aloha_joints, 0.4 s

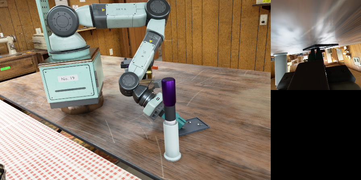R joints -8 88 -40 129 2 -77 -127, 383 -300 21, 70 -44 -56, 53 85 0, 6. Camera 243 -975 408, 0 94 -35, 99 -4 -10
[-0.136, 1.538, -0.699, 2.245, 0.033, -1.344, -2.222, 0.07]

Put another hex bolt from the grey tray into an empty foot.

[-0.148, 1.513, -0.713, 2.275, 0.017, -1.344, -2.218, 0.00]
